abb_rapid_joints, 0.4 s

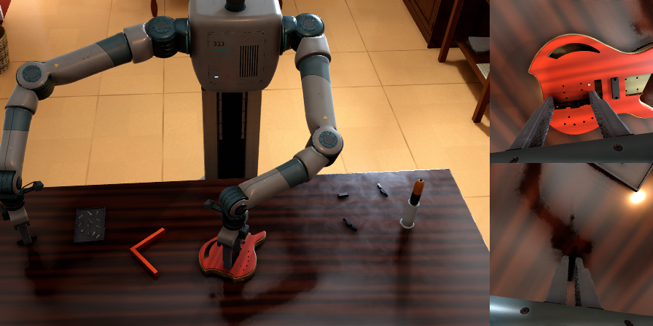R joints 72 73 -100 67 -84 63 -120, 519 -707 14, 0 0 -100, 91 41 0, 11. L joints 69 5 -84 69 -111 86 -53, 656 -47 40, 0 -1 -100, -89 45 0, 63. Torso joints 728. Base. Camera 1805 -134 1547, -72 7 -69, 8 100 3
T_ROB_R: MoveAbsJ [71.7,72.5,-99.9,67.0,-84.3,62.8,-120.3], vmax, fine, tool0;
T_ROB_R: g_MoveTo 10.8;
T_ROB_L: MoveAbsJ [69.3,5.0,-83.9,68.8,-110.7,85.7,-53.5], vmax, fine, tool0;
T_ROB_L: g_MoveTo 62.6;
Set_torso [727.6];
Set_base [0.0,0.0,0.0];

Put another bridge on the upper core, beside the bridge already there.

T_ROB_R: g_MoveTo 0.0;
T_ROB_L: MoveAbsJ [69.3,4.8,-83.9,67.8,-110.6,85.4,-54.2], vmax, fine, tool0;
T_ROB_L: g_MoveTo 52.6;
Set_base [-0.1,0.0,0.0];
